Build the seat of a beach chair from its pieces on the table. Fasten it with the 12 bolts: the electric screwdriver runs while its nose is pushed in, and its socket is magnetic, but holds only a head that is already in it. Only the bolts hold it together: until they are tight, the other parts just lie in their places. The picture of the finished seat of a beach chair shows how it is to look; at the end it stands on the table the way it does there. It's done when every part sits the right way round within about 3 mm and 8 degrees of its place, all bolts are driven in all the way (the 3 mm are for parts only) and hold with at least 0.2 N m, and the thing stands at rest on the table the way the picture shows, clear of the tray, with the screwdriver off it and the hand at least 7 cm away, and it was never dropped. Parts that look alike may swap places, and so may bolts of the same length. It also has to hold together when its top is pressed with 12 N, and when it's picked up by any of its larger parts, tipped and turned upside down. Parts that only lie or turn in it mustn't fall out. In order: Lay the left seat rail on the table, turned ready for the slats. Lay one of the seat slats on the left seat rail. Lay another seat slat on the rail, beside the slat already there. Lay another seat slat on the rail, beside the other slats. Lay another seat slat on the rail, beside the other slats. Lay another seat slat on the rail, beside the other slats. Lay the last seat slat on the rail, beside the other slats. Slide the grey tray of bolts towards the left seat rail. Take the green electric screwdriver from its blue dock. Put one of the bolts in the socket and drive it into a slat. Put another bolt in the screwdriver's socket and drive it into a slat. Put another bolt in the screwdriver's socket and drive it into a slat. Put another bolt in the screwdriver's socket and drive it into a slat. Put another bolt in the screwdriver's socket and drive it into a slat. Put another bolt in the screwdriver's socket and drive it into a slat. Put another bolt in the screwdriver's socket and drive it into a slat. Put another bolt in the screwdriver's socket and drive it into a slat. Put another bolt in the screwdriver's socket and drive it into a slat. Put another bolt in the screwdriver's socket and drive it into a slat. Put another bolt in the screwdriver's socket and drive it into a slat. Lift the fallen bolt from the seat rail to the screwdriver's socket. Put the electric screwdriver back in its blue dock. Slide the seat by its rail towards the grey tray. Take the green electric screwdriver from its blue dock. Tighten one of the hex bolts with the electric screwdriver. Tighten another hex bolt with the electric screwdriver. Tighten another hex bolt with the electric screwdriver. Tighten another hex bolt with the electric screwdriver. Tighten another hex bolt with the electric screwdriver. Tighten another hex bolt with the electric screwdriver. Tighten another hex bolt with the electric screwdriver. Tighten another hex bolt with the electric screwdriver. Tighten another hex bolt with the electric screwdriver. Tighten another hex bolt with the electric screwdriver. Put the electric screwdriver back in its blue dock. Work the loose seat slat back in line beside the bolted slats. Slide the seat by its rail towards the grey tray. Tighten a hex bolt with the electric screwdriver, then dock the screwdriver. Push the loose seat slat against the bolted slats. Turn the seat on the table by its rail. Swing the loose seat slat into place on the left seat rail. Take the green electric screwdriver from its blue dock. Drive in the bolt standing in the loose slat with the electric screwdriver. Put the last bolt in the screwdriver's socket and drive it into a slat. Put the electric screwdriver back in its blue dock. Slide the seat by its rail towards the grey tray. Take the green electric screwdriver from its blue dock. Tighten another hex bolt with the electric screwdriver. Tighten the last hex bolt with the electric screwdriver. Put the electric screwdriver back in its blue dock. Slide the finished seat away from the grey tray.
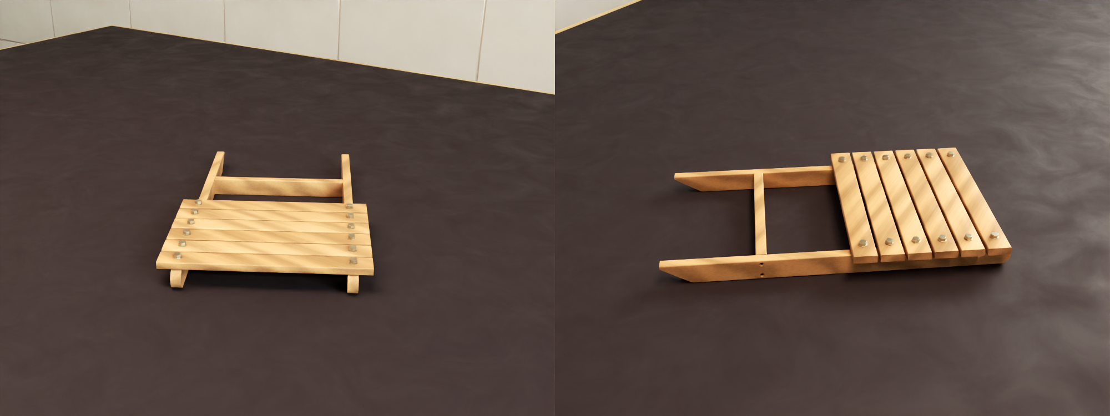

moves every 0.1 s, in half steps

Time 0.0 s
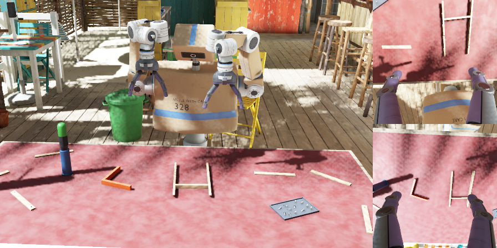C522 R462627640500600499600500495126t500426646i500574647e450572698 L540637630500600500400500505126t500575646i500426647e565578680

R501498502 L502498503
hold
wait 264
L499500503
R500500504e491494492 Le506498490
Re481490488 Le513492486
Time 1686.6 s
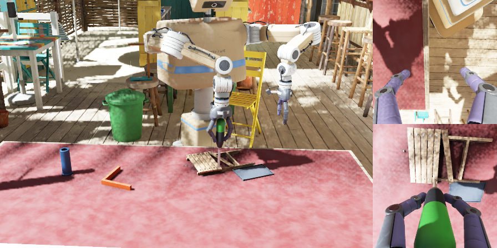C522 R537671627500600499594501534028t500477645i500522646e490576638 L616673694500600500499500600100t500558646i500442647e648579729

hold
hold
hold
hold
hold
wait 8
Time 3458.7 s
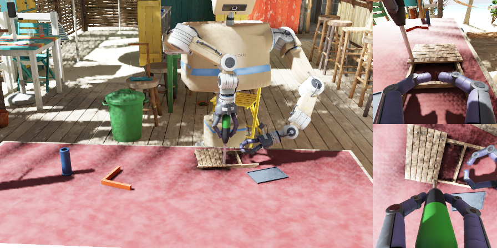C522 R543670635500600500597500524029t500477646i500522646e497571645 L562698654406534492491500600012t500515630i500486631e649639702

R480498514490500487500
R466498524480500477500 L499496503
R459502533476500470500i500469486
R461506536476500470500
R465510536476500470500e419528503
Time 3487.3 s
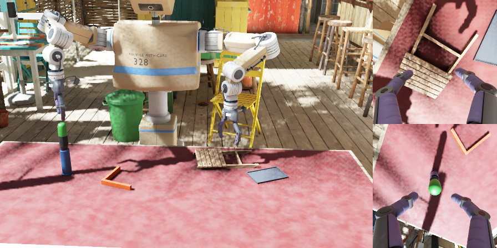C522 R377643623501600498545498411064t500459646i500540647e361561675 L549683652500600500559501420083t500549646i500449646e588584676

L522530506500534500500i500497500
L510530506500516500500t500503500
L502526503
L498514504t500501500
hold
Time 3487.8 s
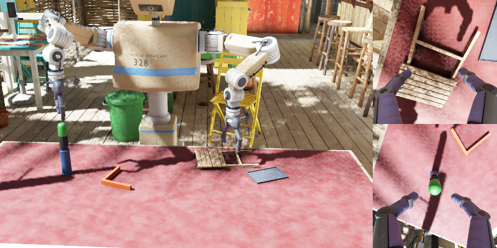C522 R377643623500600498545498411064t500459646i500540647e361562675 L552690653500600501546501411092t500555646i500446647e589589677

hold
hold
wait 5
L499506503
L498526501
L498544501
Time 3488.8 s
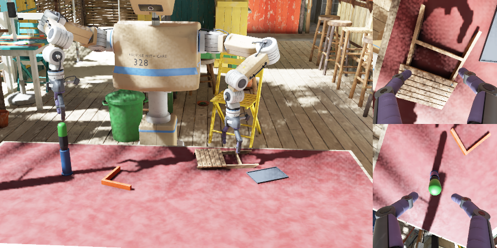C522 R376643623501600498545498411064t500459646i500540647e361562675 L552693653500600501547501411092t500554646i500446647e589590676

L499550503
L499548503
L501540502
L501526502t500506500i500495500e496524500
L501510502
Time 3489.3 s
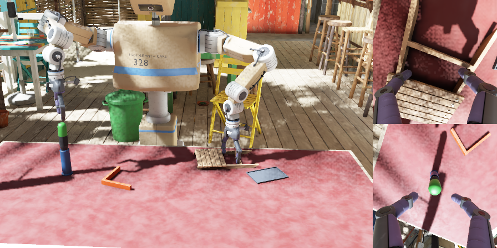C522 R377643623501600498545498411064t500459646i500540647e361562675 L552704653500600501546501411094t500555646i500445647e586598674

Li500495500
hold
hold
Lt500502500
Lt500506500i500496500
Lt500507499
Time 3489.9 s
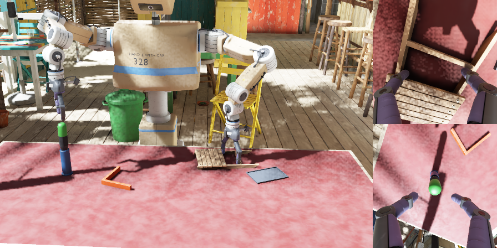C522 R376643623501600498545498411064t500459646i500540647e361561675 L552705653500600501546501411104t500561646i500440647e587598675

hold
Lt500505499
Lt500505499
Li500496499
Lt500505499
Li500495499
Lt500506499
Li500494499
Lt500506498
Li500493498
Lt500507498
Li500492498
Lt500508498
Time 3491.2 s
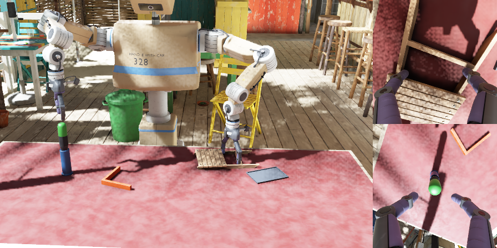C522 R376643623501600498545498411064t500459646i500540647e361561675 L552705653500600501546501411107t500563646i500440647e587598675

Li500491498
hold
Lt500508498i500490497
Lt500509498
Li500489497
hold
Lt500509498i500488497
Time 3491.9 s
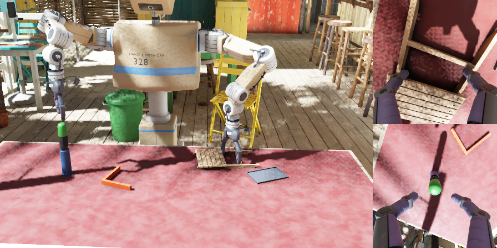C522 R376643623501600498545498411064t500459646i500540647e361561675 L552705653500600500547501411107t500563646i500439647e587598675

hold
Li500487497
hold
Li500486497
Lt500510498i500486496
hold
Li500485495
hold
Lt500511497i500484495
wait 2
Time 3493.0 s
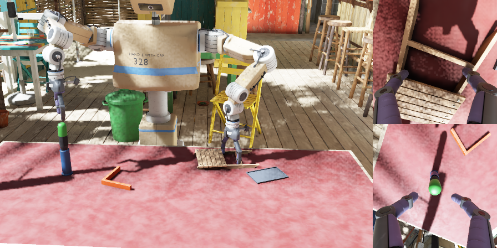C522 R376643623501600498545498411064t500459646i500540647e361561675 L552705653500600500547500412107t500563647i500439647e587598675

Lt500512496i500483495
hold
hold
Lt500513496i500482494
hold
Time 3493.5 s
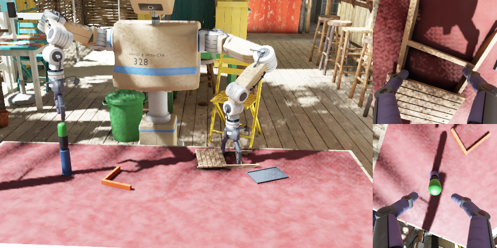C522 R376643623501600498545498411064t500459646i500540647e361561675 L552705653500600501547501412107t500563646i500439647e587598675

Li500481494
hold
Lt500514496i500480494
Li500480493
hold
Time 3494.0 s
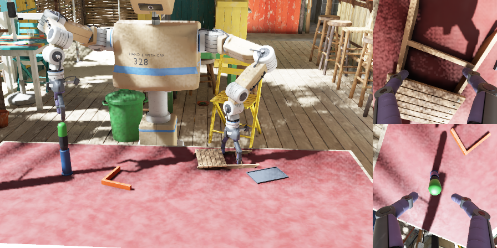C522 R376643623501600498545498411064t500459646i500540647e361561675 L552705653500600501547501412107t500563646i500439647e587598675

Li500479493
hold
Li500478493
hold
hold
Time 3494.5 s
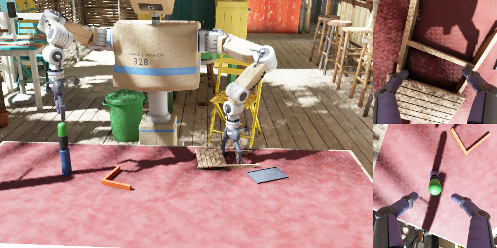C522 R376643623501600498545498411064t500459646i500540647e361561675 L552705653500600500547501412107t500562646i500439647e587598675

Li500477492
Lt500515495
hold
Li500476492
hold
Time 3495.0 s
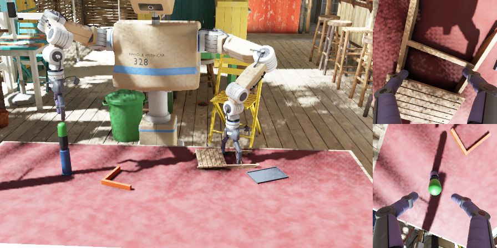C522 R376643623501600498545498411064t500459646i500540647e361561675 L552705653500600501547501412107t500562646i500439647e587598675

hold
Li500475491
hold
Lt500515496
hold
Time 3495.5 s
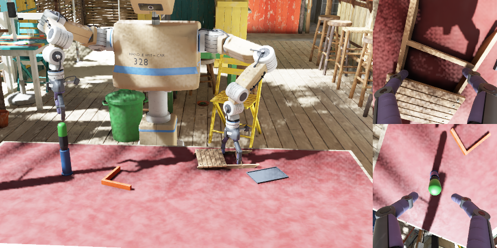C522 R377643623501600498545498411064t500459646i500540647e361561675 L552705653500600501547501412107t500562646i500439647e587598675

Li500474490
hold
hold
hold
Li500473490
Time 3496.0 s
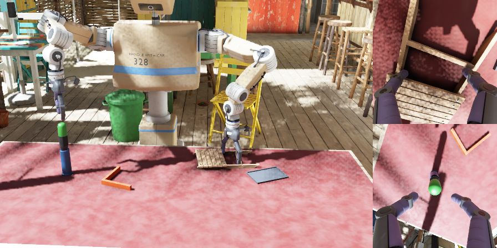C522 R377643623501600498545498411064t500459646i500540647e361561675 L552705653500600501547501412107t500562646i500439647e587598675

hold
Li500473489
hold
Li500472489
hold
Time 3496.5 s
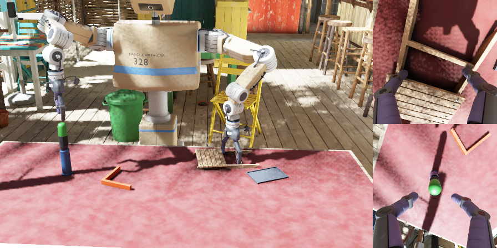C522 R377643623501600498545498411064t500459646i500540647e361561675 L552705653500600500547500412107t500562646i500438647e587598675

hold
L500498500
L503498498500498500500i500471489
L505498497t500515496
L508498498500496500500
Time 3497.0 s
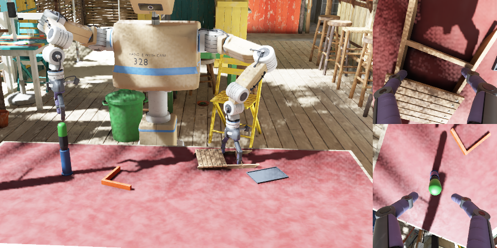C522 R376643623501600498545498411064t500459646i500540647e361561675 L552705652500600500547500412108t500560647i500436647e587598675

L508498498500494500500
L508498498500492500500t500517495
L510498497500488500500t500518495
L510498494500486500500i500475489
L510498494500486500500
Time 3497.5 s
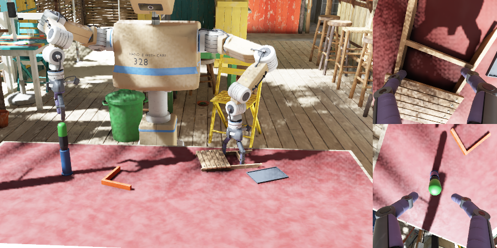C522 R376643623501600498545498411064t500459646i500540647e361561675 L555705651500600500555500417108t500559647i500435647e588598676

L509498495500486500500t500519494i500476489
L509498495500486500500t500520494
L509498492500486500500
L508498491500486500500i500476490
L508498491500488500500t500520494
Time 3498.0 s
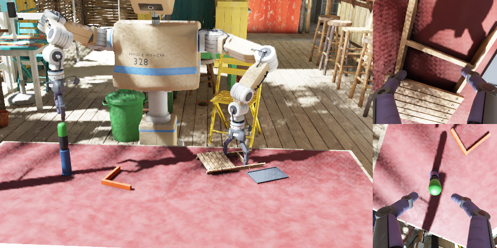C522 R376643623501600498545498411064t500459646i500540647e361561675 L557705648500600500565500424108t500560646i500436646e588598676

L508498491500488500500
L508498491500490500500i500477491
L507498492t500520494
L507498492
L506498490t500521494
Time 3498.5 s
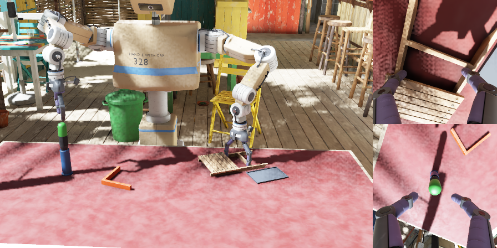C522 R376643623501600498545498411064t500459646i500540647e361561675 L559705646499600500568500427108t500561646i500436646e588598676

L506498490500498500500i500477492
L504498491
L503498494i500477492
L503498494
L504498495t500521493
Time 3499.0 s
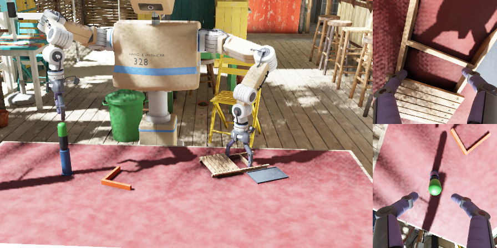C522 R376643623501600498545498411064t500459646i500540647e361561675 L560705643499600500569501428108t500561646i500437647e587598675

L504498495
L502500496
L502500499i500477491
L500500500499500498500
hold
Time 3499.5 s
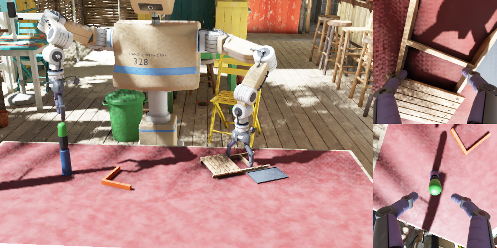C522 R376643623501600498545498411064t500459646i500540647e361561675 L560705642499600500569501428108t500562646i500437647e587598675

hold
hold
Lt500514496i500485495
Lt500501499i500500499
Lt500498500i500504500
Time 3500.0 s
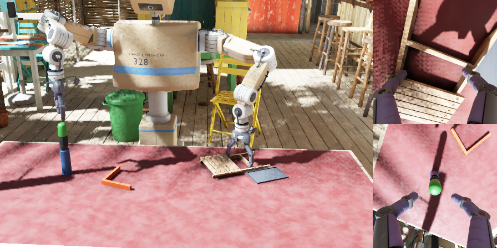C522 R376643623501600498545498411064t500459646i500540647e361561675 L560705642500600500569500427108t500561646i500437646e587598675

Lt500497500i500506500
L499498503t500497501i500507501
Lt500497500i500506500
Lt500501501i500504501
Lt500491501i500517501
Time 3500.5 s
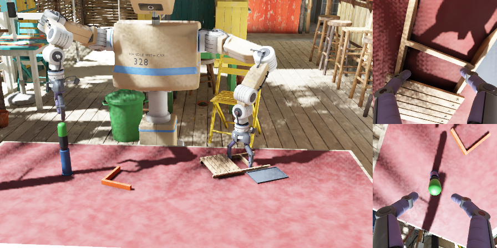C522 R377643623500600498545498411064t500459646i500540647e361561675 L560705642500600500569500428097t500558646i500445647e587599675

L499488503t500481501i500531499
L498468501t500475499i500535496
L498446501t500505499i500489499
L497430502
L496426500
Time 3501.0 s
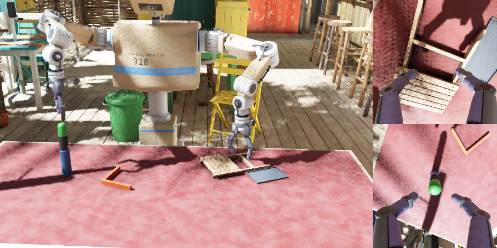C522 R377643623500600498545498411064t500459646i500540647e361561675 L560693642500600499569500428082t500552647i500453647e589594677

L498430501
L499444503
L500458504
L499472505
L499486503
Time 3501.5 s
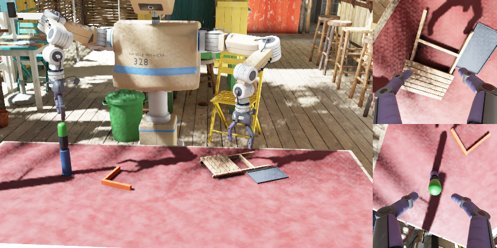C522 R377643623500600498545498411064t500459646i500540647e361561675 L560683642500600500569500428091t500555646i500447646e591588679

hold
hold
hold
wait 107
Rt500497500i500503500 L495496503t500493500i500506500
R498502501501500502500 L480492505e488492486
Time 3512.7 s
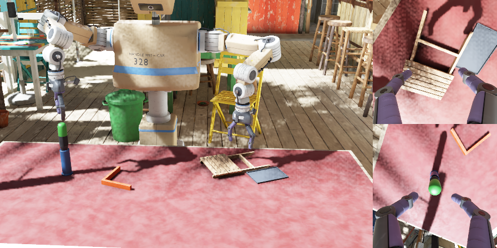C522 R377643623500600498545498411065t500459646i500541647e361561675 L560682642500600500569500428090t500553646i500447646e591588679

R496506500 L459486505t500489497i500511497
R497504502501500502500i500501500 L437482507t500491495i500513491
R498502504 L422482513i500514486
L412476512t500495494i500512487
L410474513t500490491i500511492e445486453
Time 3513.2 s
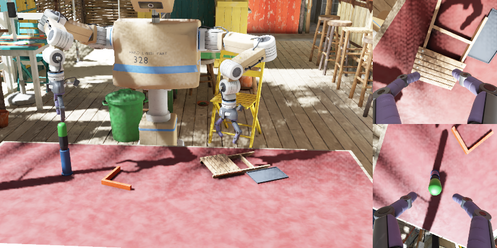C522 R376644622499600499545500411070t500457646i500543647e362561674 L544679644500600500569500428056t500540641i500467634e584586671

Re510510497 L412476512t500489489i500510497
Re511512498 L418478510i500512499e438472460
L430484511t500495496i500512500
L443484510t500497499i500507500
L456486507t500496500i500505500
